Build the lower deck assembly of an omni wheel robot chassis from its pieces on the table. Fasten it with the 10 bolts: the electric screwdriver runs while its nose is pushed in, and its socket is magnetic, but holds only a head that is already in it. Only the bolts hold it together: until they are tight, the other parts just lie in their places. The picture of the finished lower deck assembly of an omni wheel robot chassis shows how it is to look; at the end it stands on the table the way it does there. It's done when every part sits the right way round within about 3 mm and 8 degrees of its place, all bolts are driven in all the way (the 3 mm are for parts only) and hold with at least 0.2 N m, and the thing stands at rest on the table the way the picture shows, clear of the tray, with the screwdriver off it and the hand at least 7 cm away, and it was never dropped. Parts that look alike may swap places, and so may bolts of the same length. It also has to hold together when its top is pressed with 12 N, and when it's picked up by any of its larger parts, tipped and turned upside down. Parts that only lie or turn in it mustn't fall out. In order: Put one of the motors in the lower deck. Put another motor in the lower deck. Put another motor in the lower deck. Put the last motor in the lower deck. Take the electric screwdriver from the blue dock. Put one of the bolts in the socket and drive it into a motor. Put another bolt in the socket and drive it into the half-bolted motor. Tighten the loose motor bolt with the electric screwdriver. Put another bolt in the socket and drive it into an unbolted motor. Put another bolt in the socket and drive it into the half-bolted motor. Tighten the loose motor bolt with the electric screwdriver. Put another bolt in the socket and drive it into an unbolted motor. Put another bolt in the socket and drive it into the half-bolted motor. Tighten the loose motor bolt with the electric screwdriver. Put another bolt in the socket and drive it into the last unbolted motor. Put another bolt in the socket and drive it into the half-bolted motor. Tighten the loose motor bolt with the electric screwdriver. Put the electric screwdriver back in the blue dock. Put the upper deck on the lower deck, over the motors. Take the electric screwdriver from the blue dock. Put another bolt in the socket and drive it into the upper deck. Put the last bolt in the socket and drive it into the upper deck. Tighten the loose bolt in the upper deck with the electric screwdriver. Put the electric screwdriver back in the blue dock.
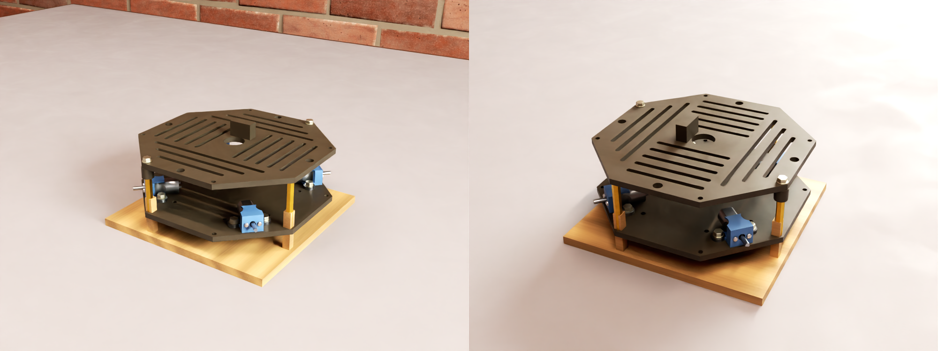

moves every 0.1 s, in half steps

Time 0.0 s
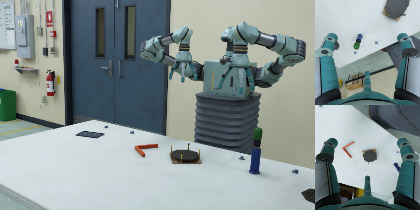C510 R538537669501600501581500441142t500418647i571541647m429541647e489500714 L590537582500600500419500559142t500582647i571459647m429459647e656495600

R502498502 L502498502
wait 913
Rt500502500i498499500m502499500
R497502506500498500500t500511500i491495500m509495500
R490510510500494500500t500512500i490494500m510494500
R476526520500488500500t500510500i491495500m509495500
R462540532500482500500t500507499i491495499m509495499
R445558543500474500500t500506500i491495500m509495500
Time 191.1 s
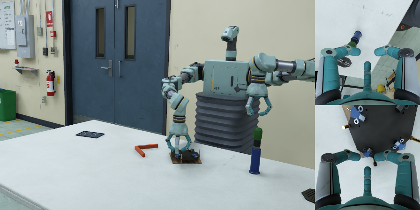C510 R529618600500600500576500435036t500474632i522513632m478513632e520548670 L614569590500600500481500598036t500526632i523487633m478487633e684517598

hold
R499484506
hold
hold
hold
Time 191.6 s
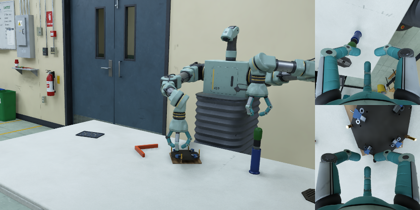C510 R528615600500600500576500435036t500474632i522513632m478513632e519546670 L614569590500600500481500598036t500526632i523487633m478487633e684517598

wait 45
L500498500
R502492502 L500498490500498500500
R501484504 L500498476500494500500
R499470506 L499500451500488500500
R496458513 L500502433500482500500
R489452528 L500506423498480500500
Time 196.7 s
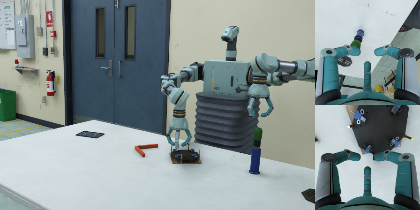C510 R528612600500600500576500435036t500474632i522513632m478513632e518543671 L614569585500600501477499597036t500526632i523487633m478487633e683517597

R481452549 L499508429498482500500
R468458574 L499510449498486500500
R457466594 L499508471
R450474609
R446478616 L498500498
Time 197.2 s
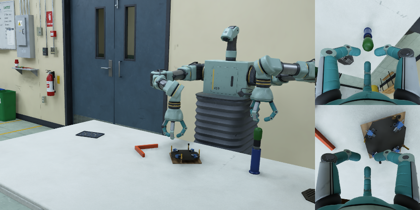C510 R522604614500600500576500435036t500474632i522513632m477513632e503539682 L614571573500600500467500594036t500526632i523487633m478487633e681518596

R446480620
R445480622
R444480620
R442480619
R442480618
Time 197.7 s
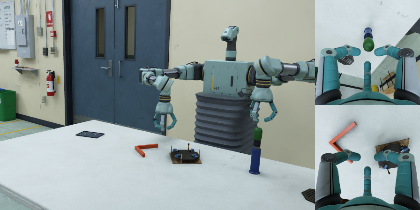C510 R511601637500600499576499435036t500474632i522513632m477513632e487537704 L614572573500600500467500594036t500526632i523487633m478487633e681518596

R444482620
R448482621
R448482621
R448480619
R448480617
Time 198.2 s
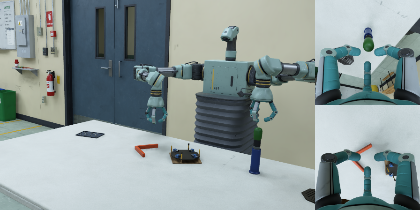C510 R500597660500600499576499435036t500474632i522513632m477513632e478534728 L614572573500600500467500594036t500526632i523487633m478487633e681518596

R452482605
R459486590
R469488568
R480492545
R489494526
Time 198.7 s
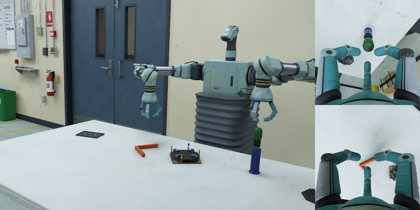C510 R492595677501600500576499435036t500474632i522513632m477513632e476533746 L614571573500600500467500594036t500526632i523487633m478487633e681518596

hold
hold
hold
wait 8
L502500502t500505501i504497500m495497500
L501508504t500509505i512493509m488493509
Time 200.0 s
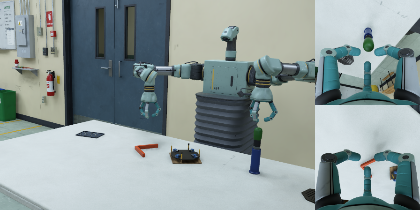C510 R491595678501600500576499435036t500474632i522513632m477513632e476533747 L614572573500600500467500594038t500527632i523487633m477487633e681518596

L501520504t500514512i514492513m486492513
L503540507t500512511
L503558507
L503572505
L503580505
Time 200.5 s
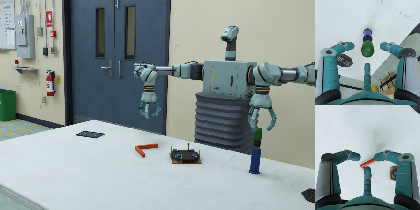C510 R491595678501600500576499435036t500474632i522513632m477513632e476533747 L614578574500600500467500594069t500542645i537478646m463478646e681522596

L503584505
L501582504
L499574504
L500562502
L500548502
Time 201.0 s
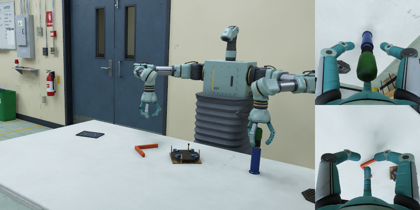C510 R492595678501600500576499435036t500474632i522513632m477513632e476533747 L614596574500600500467500594070t500542645i537478646m463478646e681530595

L502534502
L502522502
L502512502
L502506502
hold
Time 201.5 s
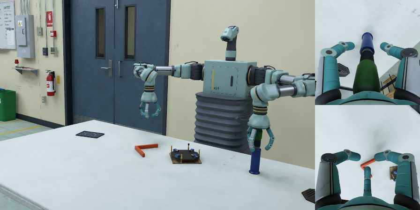C510 R492595678501600500576499435036t500474632i522513632m477513632e476533747 L614601574500600500467500594070t500542645i537478646m463478646e681533595

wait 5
L502500500
hold
hold
L500500502t500497496i496502495m503502495
Lt500495494i496502494m504502494
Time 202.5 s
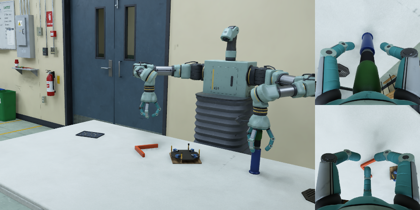C510 R492595678501600500576499435036t500474632i522513632m477513632e476533747 L614602574500600500467500594068t500541644i536479645m464479645e681533595

Li496502494m504502494
Lt500495494i497502494m504502494
Lt500497496i496502494m504502494
Li496502494m504503494
Lt500499498i496503496m504503496
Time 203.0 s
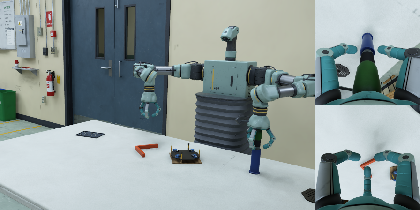C510 R492595678501600500576499435036t500474632i522513632m477513632e476533747 L614602574500600500467500594052t500534636i529483635m471483635e681533595

Lt500498498i496503498m504503498
Lt500497497i496503499m504502499
Lt500497498i495503500m505502500
Lt500496499i495502500m504502500
Li496502500m504502500
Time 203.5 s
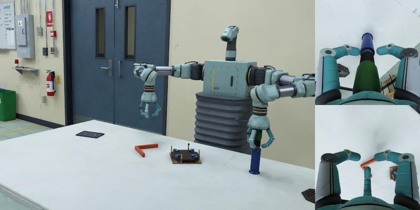C510 R492595678501600500576499435036t500474632i522513632m477513632e476533747 L614602574500600500467500594040t500531633i523487633m477487633e681533595

Lt500497500i495502500m504503500
Lt500496500i496503500m504503500
Lt500494500i496503500m504503500
Li500500499m501500500
Lt500495500m500499500
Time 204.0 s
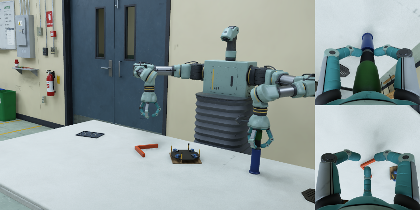C510 R492595678501600500576499435036t500474632i522513632m477513632e476533747 L614602574500600500467500594029t500524633i519489633m481489633e681533595

Lt500496500
L502498502t500496500
Lt500498498i495503498m506504497
L502500500t500491493i485509490m516510489
L502502500t500484488i477513482m523514481
Lt500482488i476514480m524514479
Li477513481m523513480
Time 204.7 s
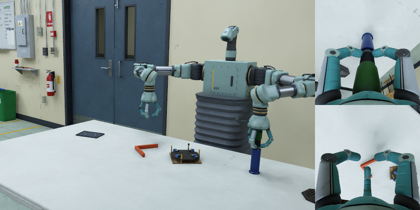C510 R492595678501600500576499435036t500474632i522513632m477513632e476533747 L614602574500600500467500594024t500520632i517490631m483490632e681534595

hold
L502500502
L502502502
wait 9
Lm523513481
hold
hold
hold
hold
hold
L502500502
L502496502
L502488502
L502480502
L500462502
L500442502t500484488
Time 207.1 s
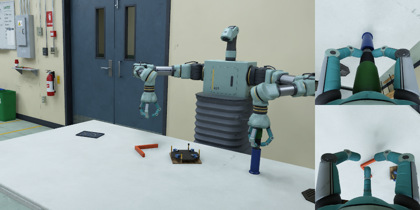C510 R492595678501600500576500435036t500474632i522513632m477513632e476533747 L614599574500600500467500594024t500520632i517490631m483490632e681533595

L500424502
L502410500500502500500
L502404500t500484489m522513481
L502398500
L500398502i478513482
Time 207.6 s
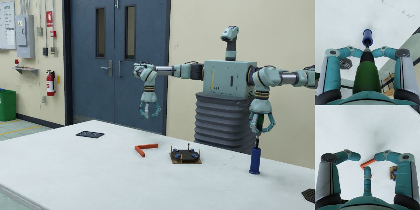C510 R492595678501600500576500435036t500474632i522513632m477513632e476533747 L614582574500600500468500595024t500519632i517490631m483490632e682525596

L499398504
L499406504m522513482
L501416504
L502436502i478512482
L502454502
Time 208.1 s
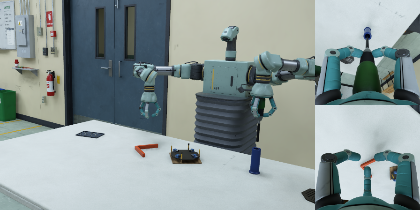C510 R492595678501600500576499435036t500474632i522513632m477513632e476533747 L614566574500600500468500595024t500519632i517490631m483490632e681516597

L502472502
hold
L502490502
hold
hold
Li479513482
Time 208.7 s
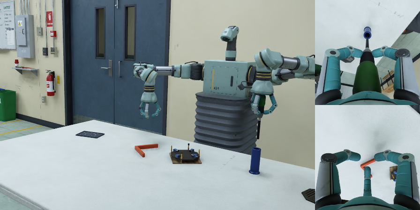C510 R492595678501600500576499435036t500474632i522513632m477513632e476533747 L614564574500600500468500595024t500519632i517490631m483490632e681514597

hold
hold
hold
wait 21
Lm522512482
hold
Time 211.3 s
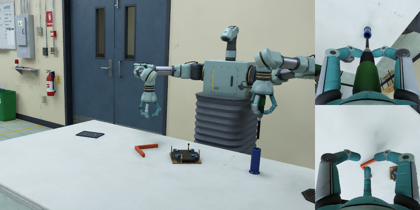C510 R492595678501600500576499435036t500474632i522513632m477513632e476533747 L614564574500600500468500595024t500519632i517490631m483490632e681514597

hold
hold
hold
Li478512482
hold
hold
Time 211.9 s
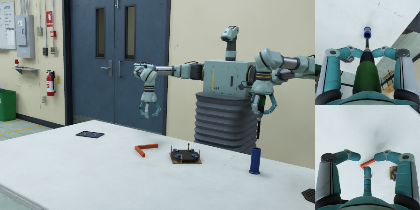C510 R492595678501600500576499435036t500474632i522513632m477513632e476533747 L614564574500600500468500595024t500519632i517490631m483490632e681514597

hold
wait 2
B500499500
B500493500
Lm521513482 B500482500
B500471500
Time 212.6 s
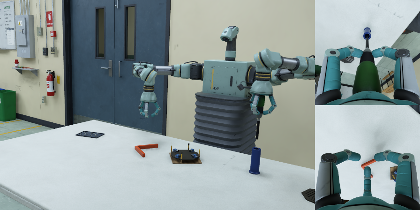C510 R490594679500600500576500435036t500474632i522513632m477513632e473533749 L613565575499600501468499595024t500519632i517490631m483490632e678514599

B499460500
B499451499
B500444499
Lm522512482 B500439500
B499436500
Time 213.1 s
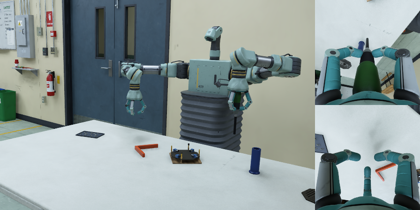C510 R467595696501600500576499435036t500474632i522513632m477513632e452533765 L589564592500600500468500595024t500519632i517490631m483490632e656514615

B499435500
B499436499
B499438499
B500443499
B500450500
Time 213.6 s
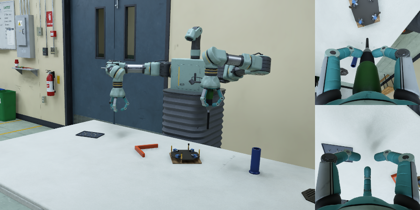C510 R440595717501600500576499435036t500474632i522513632m477513632e425533785 L562564612500600500468500595024t500519632i517490631m483490632e629514635

B500458500
B500468500
B500479500
B499490500
hold
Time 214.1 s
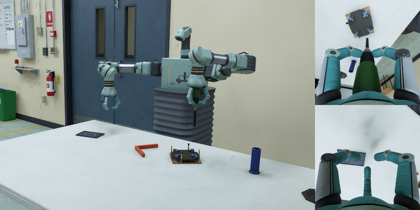C510 R428595726501600500576499435036t500474632i522513632m477513632e413532794 L550564621500600500468500595024t500519632i517490631m483490632e617514644

hold
hold
hold
hold
hold
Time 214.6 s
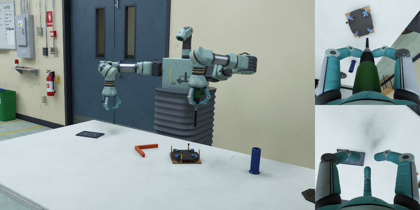C510 R428595725501600500576500435036t500474632i522513632m477513632e413533795 L551564621500600500468500595024t500519632i517490631m483490632e617514644

hold
hold
hold
hold
hold
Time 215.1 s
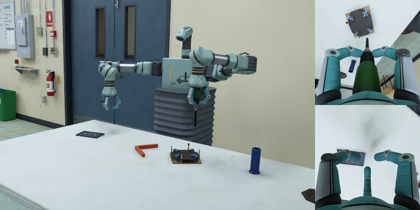C510 R428595725501600500576499435036t500474632i522513632m477513632e413533795 L551564621500600500468500595024t500519632i517490631m483490632e617514644

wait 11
Li479513481
hold
hold
hold
hold
hold
hold
Li478513481
hold
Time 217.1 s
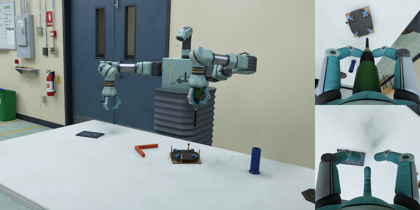C510 R428595725501600500576499435036t500474632i522513632m477513632e413533795 L551564621500600500468500595024t500519632i518490631m483490632e617514644

hold
hold
hold
hold
hold
Li478512481
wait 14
Lm521513483
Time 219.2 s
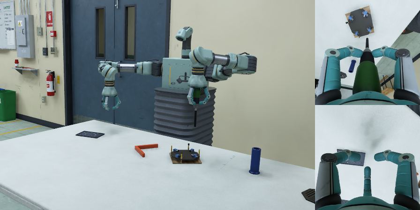C510 R428595725501600500576499435036t500474632i522513632m477513632e413533795 L551564621500600500468500595024t500519632i517490631m483490632e617514644

hold
hold
hold
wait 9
Li479513481
hold
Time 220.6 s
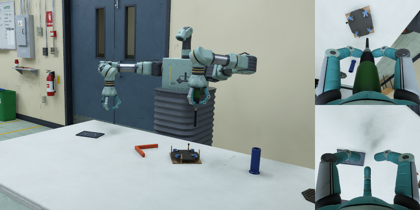C510 R428595725501600500576499435036t500474632i522513632m477513632e413533795 L551564621500600500468500595024t500519632i517490631m483490632e617514644

hold
hold
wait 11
R500498502500498500500t500507500i495497500m505497500
R498500500500492500500t500513500i490494500m510494500
R495502495500480500500i490494500m510494500
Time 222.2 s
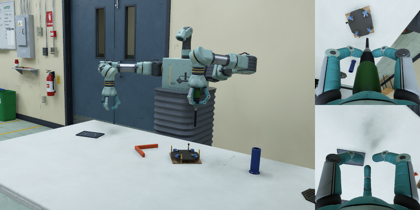C510 R428595725501600500577499437021t500483633i516509633m483510633e413533794 L551564621500600500468500595024t500519632i517490631m483490632e617514644

R492506488500464500500t500500499i498499498m502499498
R487510483500446500500t500502498i495497497m505497497
R484514479500428500500t500503498i495497497m505497497 Lm522512483
R480516476500416500500i495497498m505497498
R478518474500410500500
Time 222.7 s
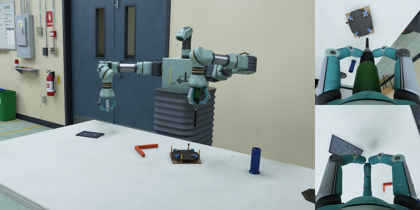C510 R425598721501600501596499474007t500487630i509505629m490505630e413532791 L551564621500600500468500595024t500519632i517490631m483490632e617514644

R477518471498408500500t500502500i498499500m502499500
R475520471498406500500
R475520471498406500500t500502500i498499500m502499500
R474520473500406502500t500498502i503502503m497502503
R476520473500406502500
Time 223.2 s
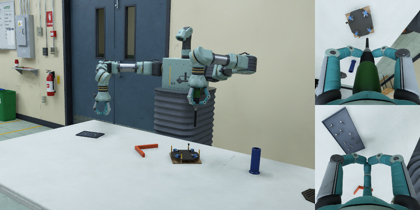C510 R420602715501600501593499536006t500488631i509505631m491505631e413532786 L551564621500600500468500595024t500519632i518490631m483490632e617514644

R476520473500406502500
R477520471498406500500
R477520471498406500500
R477520471500406500500
R477520471500406500500
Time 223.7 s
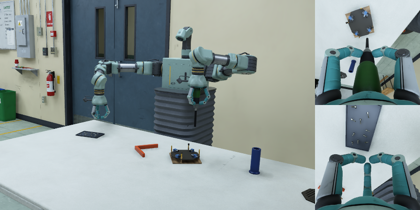C510 R415607709501600501553499585010t500487632i511507632m489507632e414532779 L551564621500600500468500595024t500519632i518490631m483490632e617514644

R477520471500406500500
R475520471498406500500
R475522471498406500500
R475522471498406502500
R474522473500406502500
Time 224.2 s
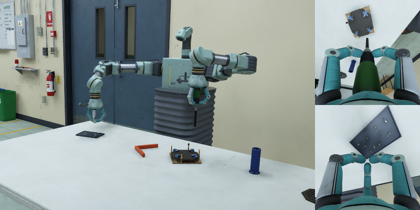C510 R410611703501600501492499600010t500487632i511507632m489507632e416532772 L551564621500600500468500595024t500519632i518490631m483490632e617514644

R476520473500406502500
R476520473500410500500
R480520476498422500500
R483520481498436500500
R490518490498456500500
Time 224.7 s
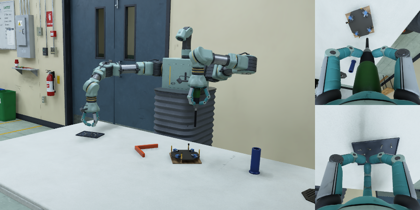C510 R406616698501600501441500581010t500487632i511507632m489507632e418534765 L551564621500600500468500595024t500519632i518490631m483490632e617514644

R495514495500472500500
R498508500
hold
hold
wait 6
Li478512481
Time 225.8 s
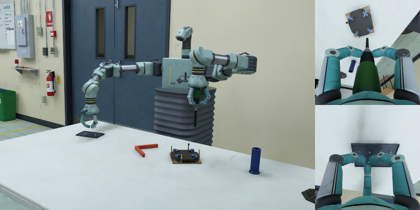C510 R406618697501600501434500575010t500487632i511507632m489507632e418535763 L551564621500600500468500595024t500519632i518490631m483490632e617514644

hold
hold
hold
hold
Lt500485490
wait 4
R502500502
R502506502
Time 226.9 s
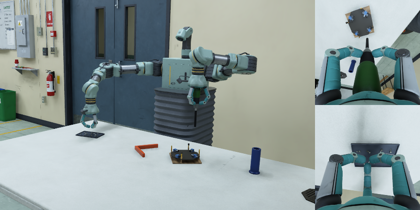C510 R406618697501600501434500575010t500487632i511507632m489507632e418535763 L551564621500600500468500595024t500519632i517490631m483490632e617514644

R502516502500502500500
R504532503500506502500
R505546505500508502500
R507554505500508500500
R505550505498506500500
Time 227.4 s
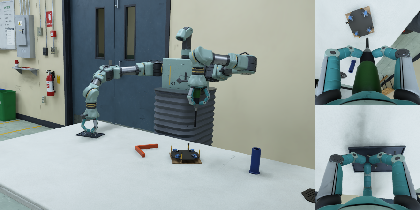C510 R406626698500600501437499578010t500487632i511507632m489507632e419539762 L551564621500600500468500595024t500519632i517490631m483490632e617514644

R503542505
R501530504
R499520504
R499510504
hold
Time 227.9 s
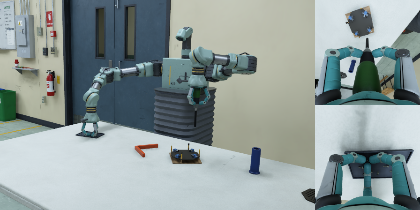C510 R406631698500600500438500579010t500487632i511507632m489507632e420544762 L551564621500600500468500595024t500519632i517490631m483490632e617514644

hold
hold
R502500502
hold
hold
Ri501500501
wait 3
Rt500500501
Rt500505500i496497500m504497500 L497494504
L490494508500502500500
Rt500505500 L479492516500506500500
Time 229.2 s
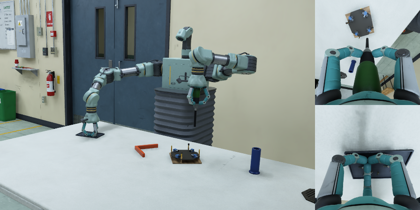C510 R406631698500600500438500579002t500491632i508504632m492504632e420544762 L550564621500600500469500595024t500519632i517490631m483490632e617514644

Rt500504500i496498500m504498500 L459488525500512500500
Rt500504500i496498500m504498500 L439484536500516500500
Rt500500499i499500500m501500500 L416476546500522502500
Rt500502498i497498497m503498497 L401472555500526502500
Rt500503497i496497496m504498496 L392472560500530502500
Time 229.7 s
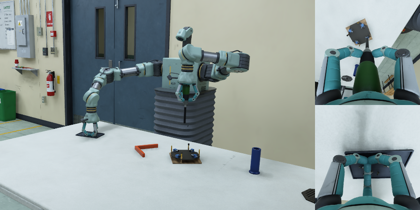C510 R406631698500600500438500579000t500492632i507504632m493504632e420544762 L536561628500600500481500598024t500519632i517490631m483490632e607511642

R499496504 L391472562500530502500
Ri495497497 L402474557500526502500
L416478550500522502500
R502494502 L439482536500516502500
R504490501 L459488525500512500500
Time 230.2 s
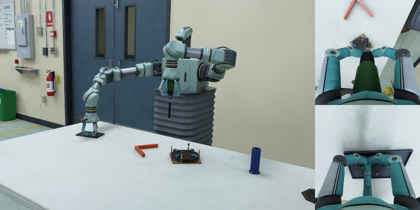C510 R406631698500600500438500579000t500492632i507504632m493504632e420544762 L518557638499600500497500600024t500519632i517490631m483490632e590507642

R504486501m505497497
R504476501
R504462503500502500500
R508448499500504498500t500504498
R519440493499514494500
